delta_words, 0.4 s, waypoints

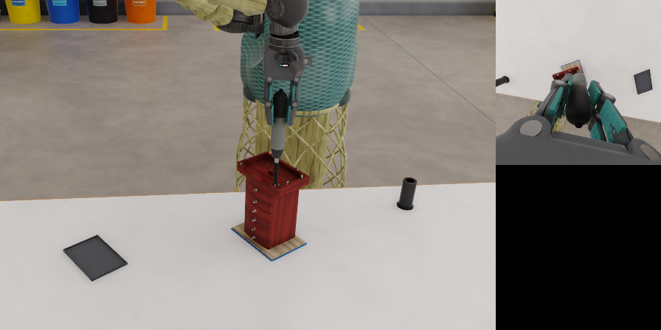R 82 464 1071, 0 100 0, -100 0 -4, 30. Base. Camera 854, 1 49 87, 100 -3 0

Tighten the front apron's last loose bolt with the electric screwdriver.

R down 6 tipaway 0 close 30 B500500500
